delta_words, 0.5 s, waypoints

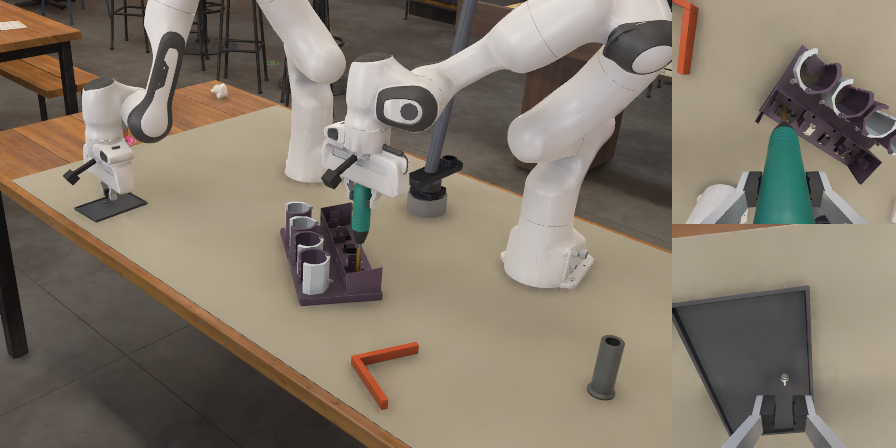R -531 860 1782, -1 100 0, -65 0 76, 14. L 78 672 1410, -1 100 -1, -72 0 70, 36. Camera 888, 2 46 89, 100 -4 0

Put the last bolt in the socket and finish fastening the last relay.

R left 1 down 9 ccw 2 close 4 L down 6 tipaway 0 close 10
